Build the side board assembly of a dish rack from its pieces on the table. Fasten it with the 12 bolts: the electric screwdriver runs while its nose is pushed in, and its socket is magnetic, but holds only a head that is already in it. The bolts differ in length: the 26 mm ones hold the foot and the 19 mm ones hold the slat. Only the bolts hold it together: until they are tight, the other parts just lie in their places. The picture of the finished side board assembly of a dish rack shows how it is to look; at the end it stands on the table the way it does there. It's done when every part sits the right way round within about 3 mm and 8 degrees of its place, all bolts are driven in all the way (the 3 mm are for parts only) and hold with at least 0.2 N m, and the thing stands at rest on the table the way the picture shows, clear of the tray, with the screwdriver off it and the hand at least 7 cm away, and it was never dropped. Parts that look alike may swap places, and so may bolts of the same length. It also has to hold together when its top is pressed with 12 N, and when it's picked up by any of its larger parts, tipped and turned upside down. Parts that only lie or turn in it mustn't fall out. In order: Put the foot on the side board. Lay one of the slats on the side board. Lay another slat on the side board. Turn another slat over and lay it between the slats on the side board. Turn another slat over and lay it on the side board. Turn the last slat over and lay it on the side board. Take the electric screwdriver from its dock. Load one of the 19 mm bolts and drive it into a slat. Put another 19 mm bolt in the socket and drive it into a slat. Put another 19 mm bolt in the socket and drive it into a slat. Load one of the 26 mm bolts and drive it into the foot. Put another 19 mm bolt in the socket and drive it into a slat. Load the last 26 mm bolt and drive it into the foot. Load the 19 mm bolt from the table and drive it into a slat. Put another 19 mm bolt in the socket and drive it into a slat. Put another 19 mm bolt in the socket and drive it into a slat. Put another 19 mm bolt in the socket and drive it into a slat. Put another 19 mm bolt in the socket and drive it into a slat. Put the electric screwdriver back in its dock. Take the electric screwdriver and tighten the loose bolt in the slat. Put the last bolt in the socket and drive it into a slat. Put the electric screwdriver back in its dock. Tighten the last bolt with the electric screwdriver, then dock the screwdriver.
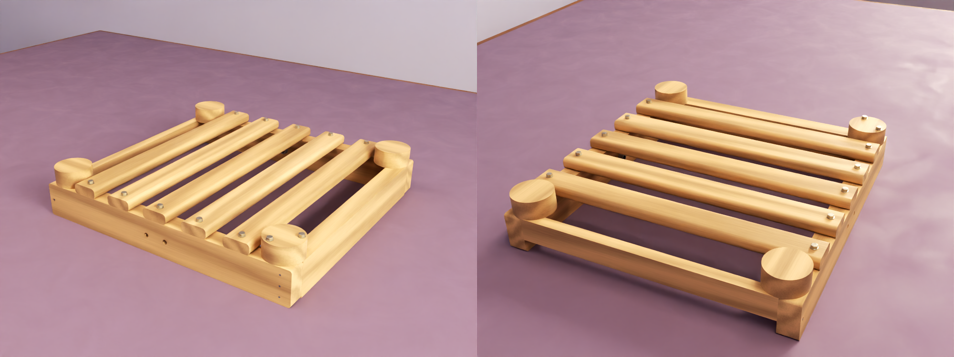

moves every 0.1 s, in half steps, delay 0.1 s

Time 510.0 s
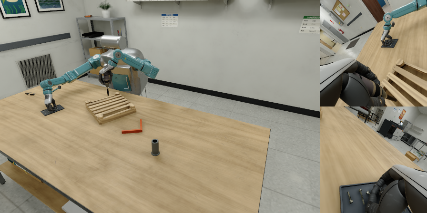C530 R289693582524597498502498400000t518539606i519552608m506544572e291658675 L401635580500600500593500537025t515476623i524438624m506435625e483624603

R500504500m500500497
R500506500m500500497
Rm500500497
Rm500500497
R499500502m500500497
R501494503m500500497
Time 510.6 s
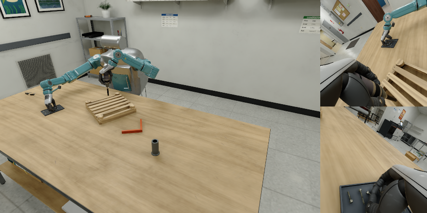C530 R289693582524597498502498400000t518539606i520552608m506544567e291658675 L401635580500600499593500537025t515476623i524438624m506435625e483624603

R502488501m500500497
R500480500m500501498
R500476500
R500478500
R500486500
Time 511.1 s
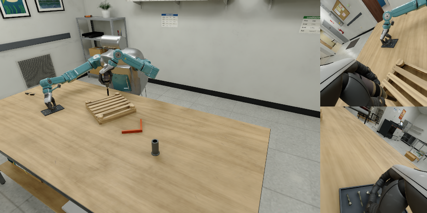C530 R289690582524597499502498400000t518539606i520552608m506545563e291657675 L401635580500600500593500537025t515476623i524438624m506435625e483624603

hold
hold
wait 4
Rt501504498
hold
hold
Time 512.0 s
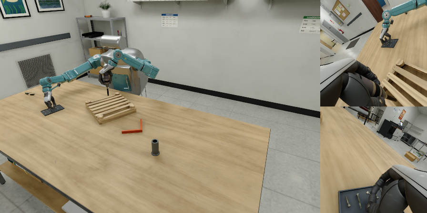C530 R289688582524597499502498400000t518539606i520552608m506545563e290656675 L401635580500600500593500537025t515476623i524438624m506435625e483624603

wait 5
R499496502
R499494502
R498494499
R498494499
R500494500
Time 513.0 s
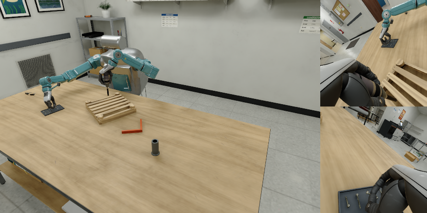C530 R289687582524597499502498400000t518539606i520552608m506545563e290655675 L401635580500600500593500537025t515476623i524438624m506435625e483624603

R500494500
R500494500
R500494500
R500492500
R500492500
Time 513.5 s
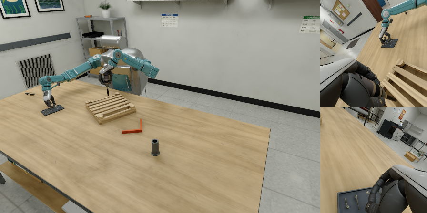C530 R289686582524597499502498400000t518539606i520552608m506545563e290655675 L401635580500600500593500537025t515476623i524438624m506435625e483624603

R500494500
R500496500
R498494499 Lt502469489
R498494499
hold
